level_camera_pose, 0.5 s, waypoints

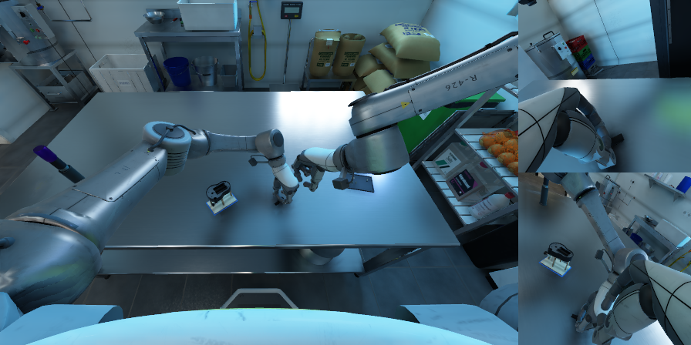R 127 459 318, -10 99 -4, -61 -3 79, 0, tips 18 39 122, 19 62 124, 6 47 80, -11 43 72. L 82 650 369, -11 98 -16, -72 3 69, 0, tips 19 -46 121, 20 -55 121, 7 -48 68, -11 -46 60. Base. Head 0 52. Camera 661, 0 79 61, 100 0 0
R532615330490599496439497579000t500500500i500500500m500500500r500500500 L520662342489598484428503569000t500500500i500500500m500500500r500500500 B500500500 E500500

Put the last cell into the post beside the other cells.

R532615330490599496439498579000t500501500 L520662343t503476487i505522485
